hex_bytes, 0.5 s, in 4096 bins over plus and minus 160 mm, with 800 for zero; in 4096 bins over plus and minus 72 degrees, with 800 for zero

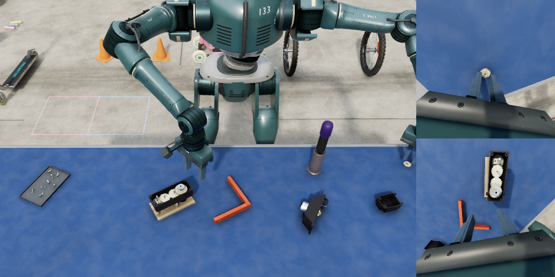R -47 877 711, 0 100 0, -71 0 71, 49. L 706 1002 865, 0 100 0, -76 0 65, 18. Base. Camera 1035, -1 72 69, 100 1 0

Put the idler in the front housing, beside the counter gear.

8008008008008008008CF8097FB8CE805806800D55800800800
